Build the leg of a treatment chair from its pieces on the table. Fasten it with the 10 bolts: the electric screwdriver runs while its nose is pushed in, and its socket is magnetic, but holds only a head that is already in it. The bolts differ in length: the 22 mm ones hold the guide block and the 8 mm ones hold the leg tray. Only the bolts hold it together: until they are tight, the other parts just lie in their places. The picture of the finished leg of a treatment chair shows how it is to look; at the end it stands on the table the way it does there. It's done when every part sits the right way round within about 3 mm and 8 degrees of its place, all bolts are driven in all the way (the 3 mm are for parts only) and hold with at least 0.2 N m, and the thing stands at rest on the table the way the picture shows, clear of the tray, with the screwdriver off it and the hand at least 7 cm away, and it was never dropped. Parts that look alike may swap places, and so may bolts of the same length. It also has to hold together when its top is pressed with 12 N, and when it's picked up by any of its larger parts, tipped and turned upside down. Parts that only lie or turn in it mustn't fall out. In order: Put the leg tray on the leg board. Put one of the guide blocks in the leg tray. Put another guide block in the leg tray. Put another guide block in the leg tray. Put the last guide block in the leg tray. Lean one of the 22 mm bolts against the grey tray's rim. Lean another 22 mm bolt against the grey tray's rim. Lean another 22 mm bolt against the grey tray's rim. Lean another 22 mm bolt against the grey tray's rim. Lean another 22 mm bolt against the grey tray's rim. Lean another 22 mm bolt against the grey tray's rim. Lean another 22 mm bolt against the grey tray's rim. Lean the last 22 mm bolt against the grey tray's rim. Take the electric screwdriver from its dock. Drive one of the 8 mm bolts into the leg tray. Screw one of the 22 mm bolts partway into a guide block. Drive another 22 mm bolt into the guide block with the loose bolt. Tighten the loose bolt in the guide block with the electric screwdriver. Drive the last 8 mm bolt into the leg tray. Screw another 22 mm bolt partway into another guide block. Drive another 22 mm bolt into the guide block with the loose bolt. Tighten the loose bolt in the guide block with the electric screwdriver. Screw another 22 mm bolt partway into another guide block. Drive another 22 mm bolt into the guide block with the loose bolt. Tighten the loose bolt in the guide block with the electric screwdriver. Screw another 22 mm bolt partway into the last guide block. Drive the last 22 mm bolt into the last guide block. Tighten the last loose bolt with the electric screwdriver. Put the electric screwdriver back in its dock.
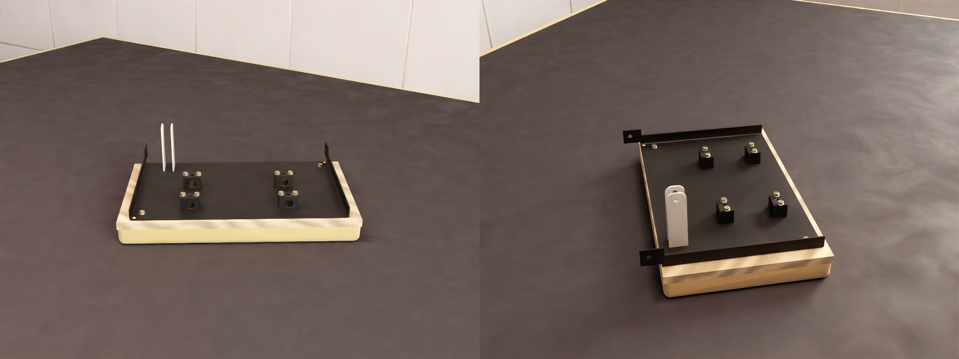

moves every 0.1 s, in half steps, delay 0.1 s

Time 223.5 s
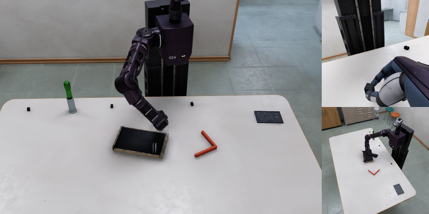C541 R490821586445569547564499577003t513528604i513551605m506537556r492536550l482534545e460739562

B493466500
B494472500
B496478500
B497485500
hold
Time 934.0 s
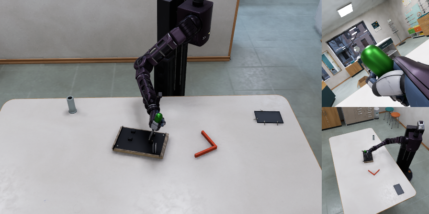C541 R508785532574520435437487424000t530554586i517531558m505529558r492526554l481525552e479770643

R504502500m500510492l501508486
R504506500
R505506502
R503506503
hold
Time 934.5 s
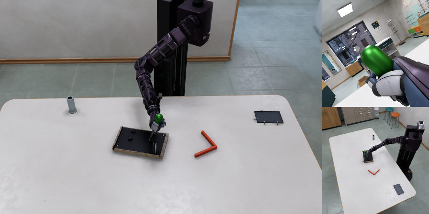C541 R509786532574520435437487424000t530554586i517531558m505529557r492526554l482525552e480771643

hold
R501500502m499511493
R503500501
R504500500
R506498498
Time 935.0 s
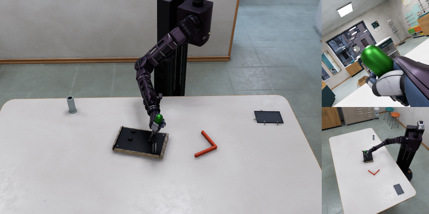C541 R509787532574520435437487424000t530554586i517531558m504529558r492526554l482525552e480771643

R506498498
hold
R504500500
R504500500l501508487
hold
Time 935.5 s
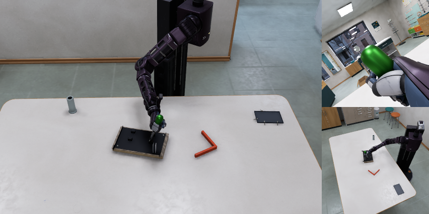C541 R509787532574520435437487424000t530554586i517531558m504529558r492526554l482525552e480771643

hold
hold
Ri501508488
hold
hold
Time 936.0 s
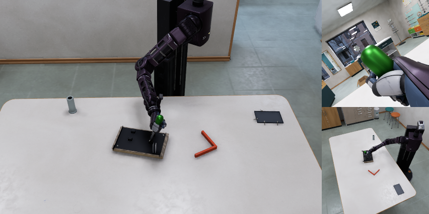C541 R509787531574520436437487424000t530554586i517531558m504529558r492526554l482525552e480771643

hold
Rm500511493
hold
hold
hold
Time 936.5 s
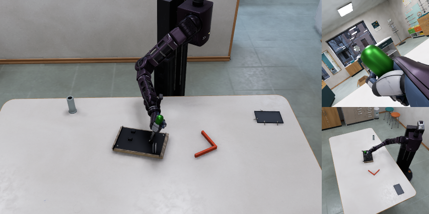C541 R509787531574520436437487424000t530554586i517531558m505529558r492526554l482525552e480771643

Rl500508487
hold
hold
R503498501499500498500
hold
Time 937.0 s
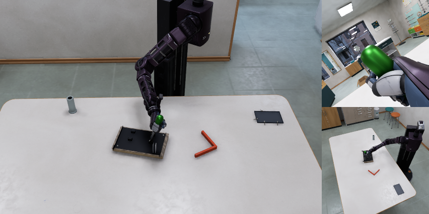C541 R509787531574520436437487424000t530554586i517531558m505529558r492526554l482525552e480771643

hold
Ri500509488
R501498502497500499500
R496494506496500495500r498510493
R490492513492500490500
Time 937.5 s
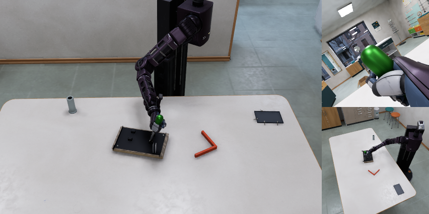C541 R509787532574519436437486424000t530554586i517531558m505529558r492526554l482525552e481771643

R481490518489500487500
R476488522485500482500
R473488525481500479500r499510493
R472490528481500479500
R473492530481502479500m500510492
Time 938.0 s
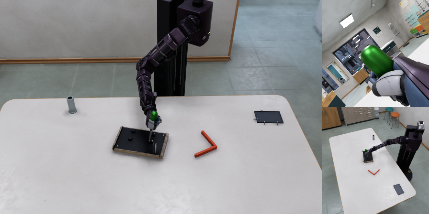C541 R504784536575502434435486425000t530554586i517531558m505529558r492526554l482525552e482774647

R479494523485500484500
R485498517491500488500
R493502509495500493500
R500502504
hold
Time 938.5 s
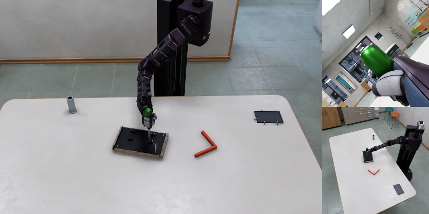C541 R499784540574487435433486427000t530554586i517531558m505529557r492526554l482525552e484778651

Rl501508487
Rm499511493
hold
hold
hold
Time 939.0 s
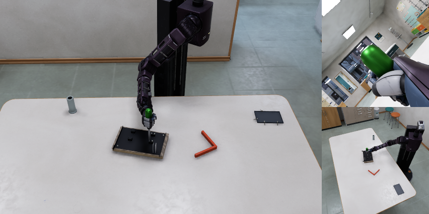C541 R499784540574487434433486427000t530554586i517531558m504529558r492526554l482525552e484778651

hold
hold
hold
hold
Rr499510492
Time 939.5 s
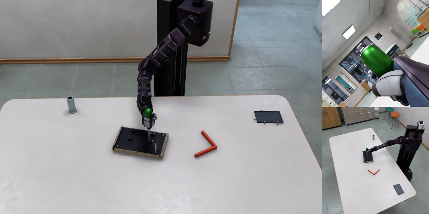C541 R499784540574487435433486427000t530554586i517531558m504529558r492526554l482525552e484778651

hold
hold
hold
R503500501
R501502502
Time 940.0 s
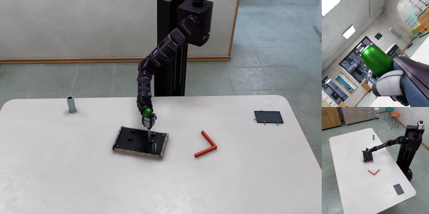C541 R499784540575487435433486427000t530554586i517531558m504529558r492526554l482525552e484778651

R503502501m500511492
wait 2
Rr499510493
R503500501
hold
R501498502m500511493
hold
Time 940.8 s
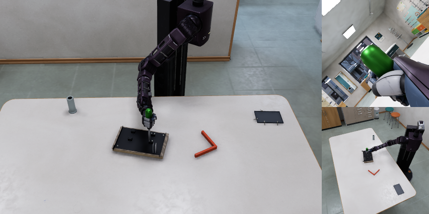C541 R499784540575488435433486427000t530554586i517531558m505529557r493526554l482525552e484778651

Rl500508488
hold
hold
hold
Re489488494
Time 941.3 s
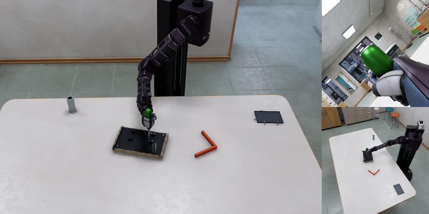C541 R499784540574487434433486427000t530554586i517531558m505529558r492526554l482526552e484778651

R504498500
hold
R503500501l500508487
R503500501
hold
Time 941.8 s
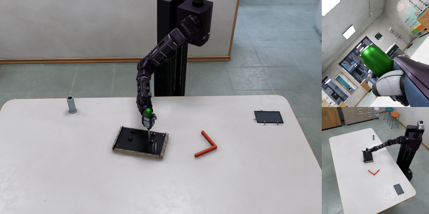C541 R499784540574487434433486427000t530554586i517531558m505529558r492526554l482525552e483777651

hold
Rm499510492
Rr499510492
hold
hold
hold
Re496494495
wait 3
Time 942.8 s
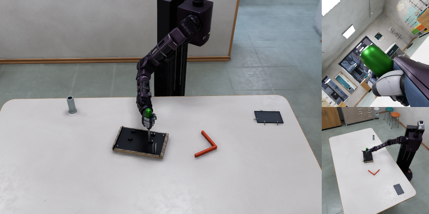C541 R499784540575488434433486427000t530554586i517531558m504529557r493526554l482525552e482776651

hold
hold
Rm500511493l501508487
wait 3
R503502501
hold
R504504500
R504504499
R504506499
hold
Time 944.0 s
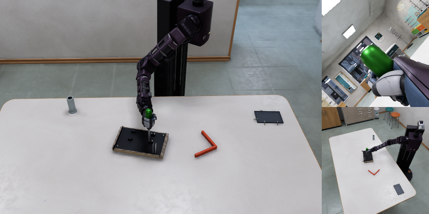C541 R499784540575488434433486427000t530554586i517531558m505529558r493526554l482526552e482776650

R504504499
R504504500
R504506500
Rr498510492
R502504499l500508486
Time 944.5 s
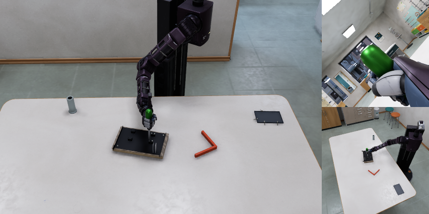C541 R500785540575488434433486427000t530554586i517531558m505529558r493526554l482526552e482776650

R502504499
R502506499
R504506499
Rl500508487
R504504500m499510492
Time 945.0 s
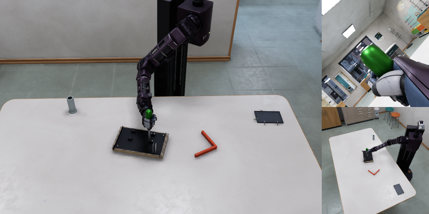C541 R500785540575489434433486427000t530554586i517531558m505529558r492526554l482525552e483776650

R505506502
R503506503r499510493
hold
R501504502
R500506500
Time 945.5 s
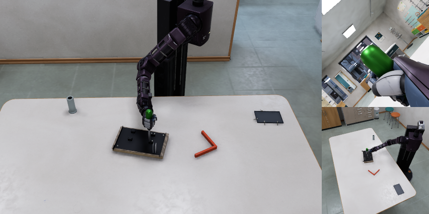C541 R500785540575489435434486427000t530554586i517531558m504529557r492526554l482525552e483776650

hold
R502506499
hold
hold
Rm500511493
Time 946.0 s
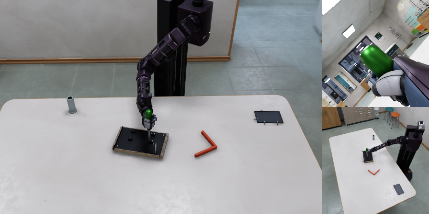C541 R500785540575488434433486427000t530554586i517531558m504529557r492526554l482525552e483776650

hold
hold
hold
hold
Rl501508487
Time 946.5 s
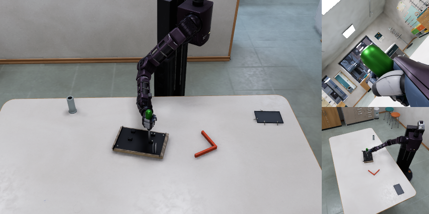C541 R500786540575488434433486427000t530554586i517531558m505529558r492526554l482525552e483776650

hold
hold
R504506500r499510492
hold
hold
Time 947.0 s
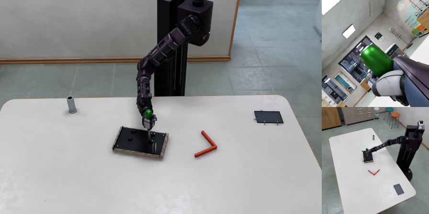C541 R500786540575488434433486427000t530554586i517531558m505529558r492526554l482525552e483776650

hold
R503506501
hold
hold
hold
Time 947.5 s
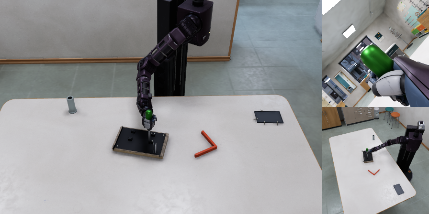C541 R500786540575489434433486427000t530554586i517531558m505529558r493526554l482525552e483776650

hold
R503506501l500508487
hold
hold
hold
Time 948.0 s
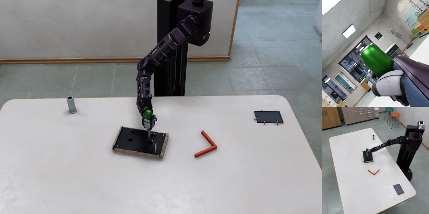C541 R500786540575488434434486427000t530554586i517531558m505529558r493526554l482525552e483776650

R502506499
hold
hold
R504506500
hold
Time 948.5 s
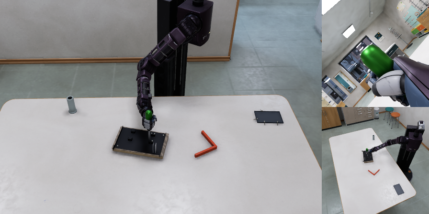C541 R500786540575489434433486427000t530554586i517531558m505529558r493526554l482525552e483776650

hold
hold
R503506501
hold
hold
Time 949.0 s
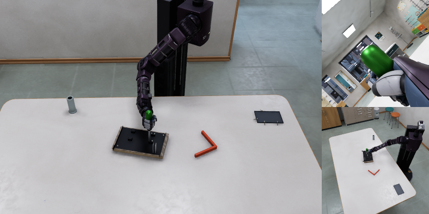C541 R500787540575489435434486426000t530554586i517531558m505529558r493526554l482525552e483776649

hold
hold
hold
Rm499510492r498510493
hold
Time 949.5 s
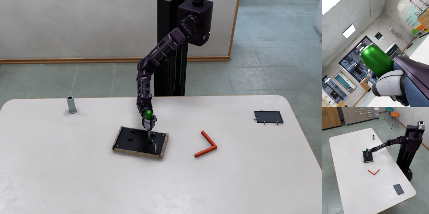C541 R500787540575489435434486427000t530554586i517531558m505529558r493526554l482525552e483776649

hold
hold
hold
R503508501r499510493
R503506501
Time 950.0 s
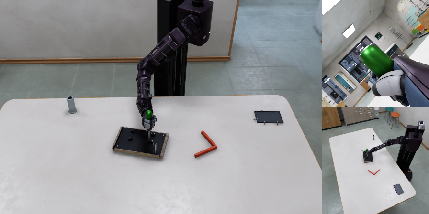C541 R500787540575489434434486427000t530554586i517531558m504529557r492526554l482525552e483776650

hold
R502506499
hold
hold
Rm500511493
